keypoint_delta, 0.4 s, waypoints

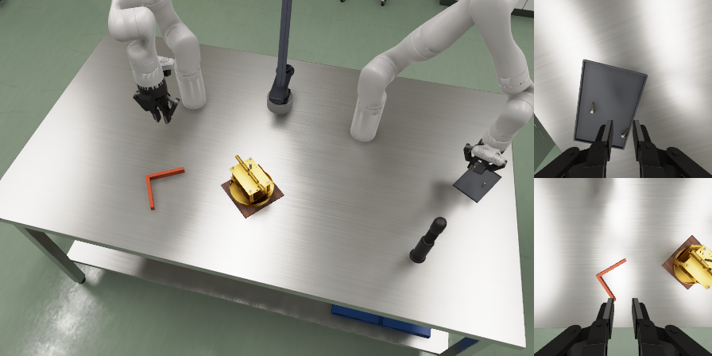R -315 934 845, 0 100 0, 97 0 -25, 22. L 676 1163 816, 4 100 7, -83 0 56, 25. Camera 1235, -1 83 56, 100 1 0

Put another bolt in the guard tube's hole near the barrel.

R500500500500500500500500500 L519503503498500496500500499
